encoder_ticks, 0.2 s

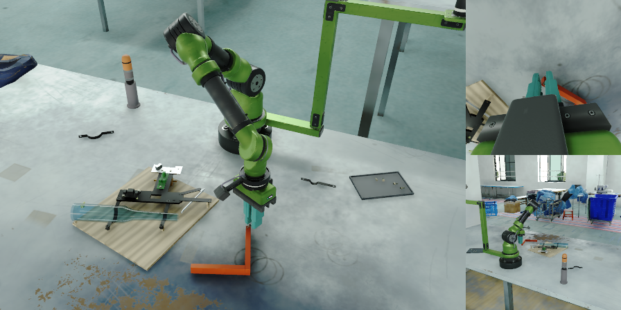R joints 20 47 60 111 -68 64 -109, 354 171 35, -1 0 -100, 39 92 0, 12. Camera 1054 430 787, -73 -33 -60, -41 91 0
2280,2578,2734,3312,1278,2771,810,12

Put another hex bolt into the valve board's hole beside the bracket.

2226,2518,2694,3375,1198,2709,958,12
